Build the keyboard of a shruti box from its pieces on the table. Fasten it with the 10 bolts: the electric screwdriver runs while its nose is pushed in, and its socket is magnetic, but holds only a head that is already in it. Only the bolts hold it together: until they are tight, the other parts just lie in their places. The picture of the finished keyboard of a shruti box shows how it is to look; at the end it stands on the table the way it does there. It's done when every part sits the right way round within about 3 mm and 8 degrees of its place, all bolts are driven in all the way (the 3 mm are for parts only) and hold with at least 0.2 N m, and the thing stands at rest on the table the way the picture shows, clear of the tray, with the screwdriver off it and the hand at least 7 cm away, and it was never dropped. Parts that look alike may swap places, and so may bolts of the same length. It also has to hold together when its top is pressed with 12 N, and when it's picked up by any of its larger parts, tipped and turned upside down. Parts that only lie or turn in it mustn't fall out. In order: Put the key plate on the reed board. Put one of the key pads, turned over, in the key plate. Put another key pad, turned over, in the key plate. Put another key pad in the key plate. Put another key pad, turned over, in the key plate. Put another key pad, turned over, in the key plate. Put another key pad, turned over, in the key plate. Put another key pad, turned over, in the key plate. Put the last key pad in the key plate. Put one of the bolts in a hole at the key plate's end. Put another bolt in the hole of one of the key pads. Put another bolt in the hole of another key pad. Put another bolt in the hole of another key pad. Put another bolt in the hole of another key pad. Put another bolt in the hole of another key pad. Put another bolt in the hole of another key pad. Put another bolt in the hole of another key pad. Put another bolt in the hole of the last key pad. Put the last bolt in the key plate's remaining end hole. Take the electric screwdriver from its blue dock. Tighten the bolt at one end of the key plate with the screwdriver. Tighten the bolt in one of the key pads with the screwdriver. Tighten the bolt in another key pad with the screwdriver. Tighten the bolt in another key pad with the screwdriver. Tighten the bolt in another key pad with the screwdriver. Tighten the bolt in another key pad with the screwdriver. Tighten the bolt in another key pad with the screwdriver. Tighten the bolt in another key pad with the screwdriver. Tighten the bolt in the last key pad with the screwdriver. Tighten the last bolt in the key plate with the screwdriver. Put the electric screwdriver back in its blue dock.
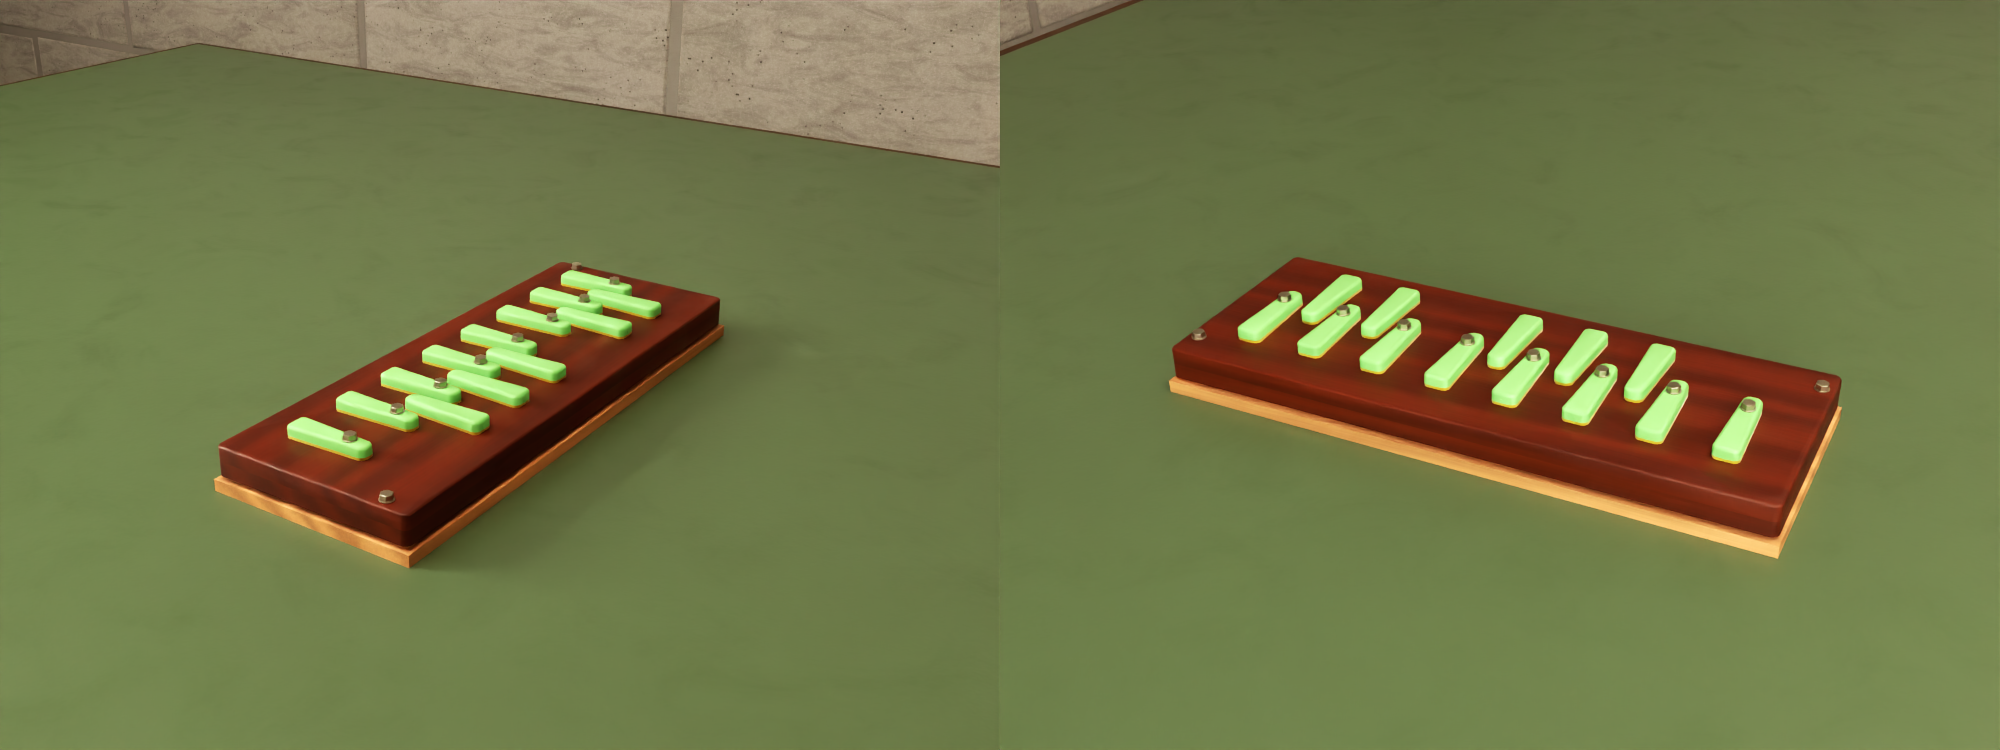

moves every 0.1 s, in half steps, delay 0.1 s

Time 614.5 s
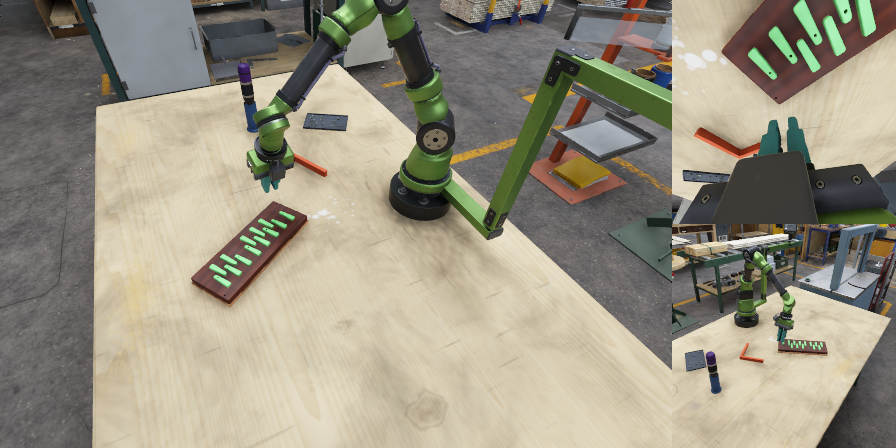C546 R459647426483594528414500450012e521544438

R515498603516526508500
R517500606516526505500
R520502606516526505500
R520502606518526504500e501500519
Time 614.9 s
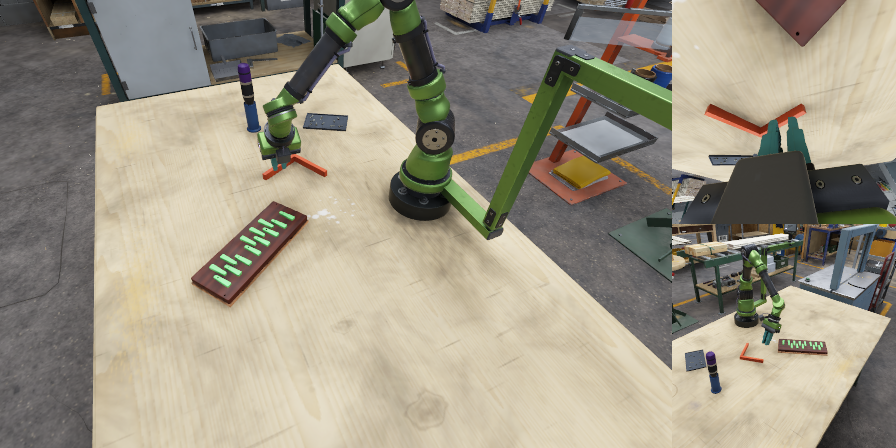C546 R463647451486589543405500469012e525542440

R523502604518526504500
R525504603517526503500
R527504602517524503500
R528506600518526502500
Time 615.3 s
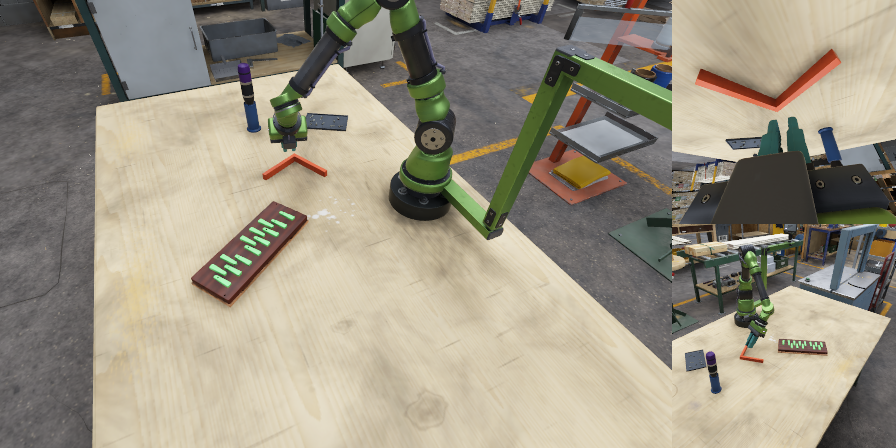C546 R468648473493583556401500488012e524542444

R528506600518526502500
R530508599519528499500
R533512597519528499500
R534514599520530498500
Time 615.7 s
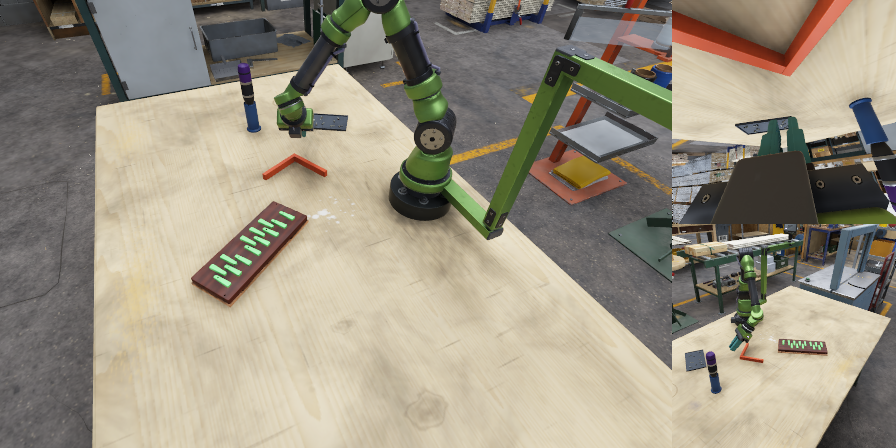C546 R473649492504576565400500506012e520545447

R535518596522532496500
R535520589522532496500
R530524575519530496500
R523524560516526495500e458544528
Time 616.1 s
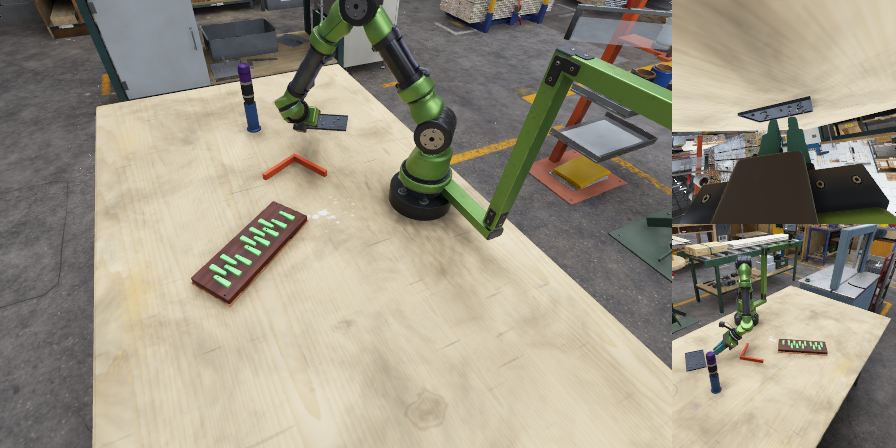C546 R481653511522565573404500528012e512552452

R515522541514518495500
R508516524508512497500
R504510512504506499500
hold
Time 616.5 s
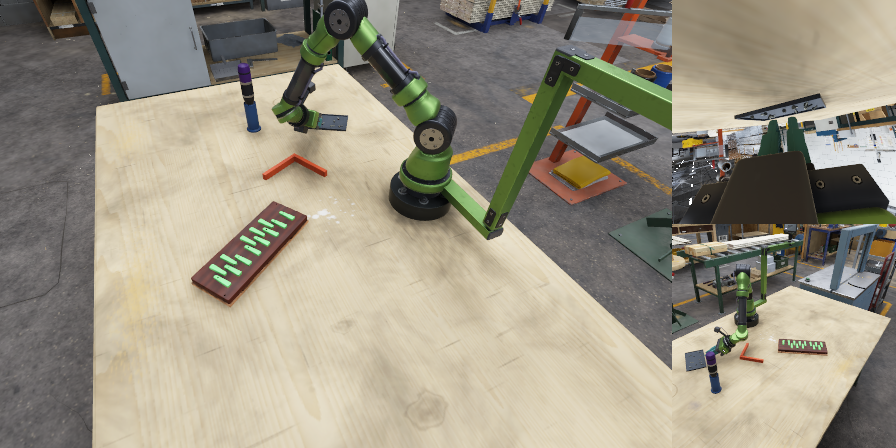C546 R483657519533558574409500540012e504560457

hold
hold
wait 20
R502502506
R507502517
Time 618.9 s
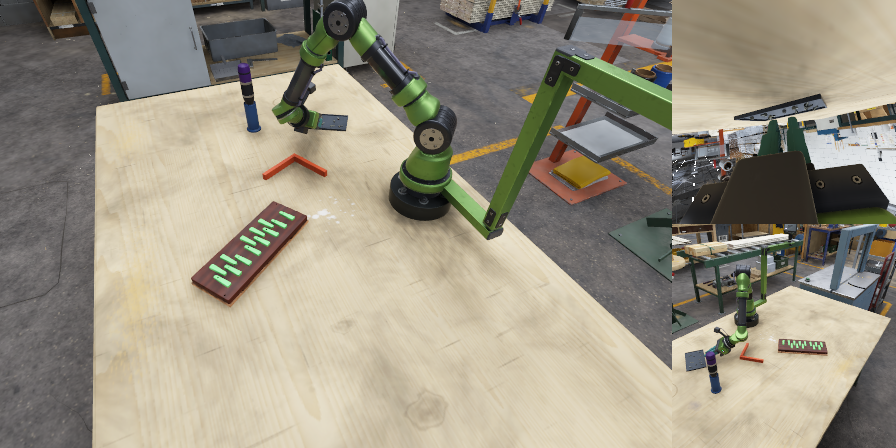C546 R484658520533558575409500541012e504560457

R513504532500502500500
R519506543
R520510545499502498500
R515514534
